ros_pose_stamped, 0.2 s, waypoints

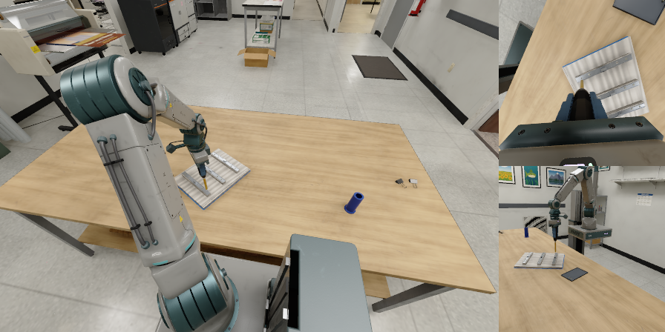R 227 -437 176, 2 2 -100, 63 -78 0, 29. Base. Head -80 47. Camera -62 71 785, 12 -67 -73, -98 -17 0
pose: {position: {x: 0.2267, y: -0.4366, z: 0.1764}, orientation: {x: -0.943, y: -0.334, z: -0.012, w: 0.006}}
gripper: {position: 0.0294}
base: {forward: 0.0000, left: 0.0000, turn_left: 0.000}
head: {pan: -1.395, tilt: 0.816}

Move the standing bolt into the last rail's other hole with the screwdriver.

pose: {position: {x: 0.2294, y: -0.4343, z: 0.1742}, orientation: {x: -0.943, y: -0.334, z: -0.012, w: 0.006}}
gripper: {position: 0.0000}
base: {forward: -0.0001, left: -0.0001, turn_left: 0.000}
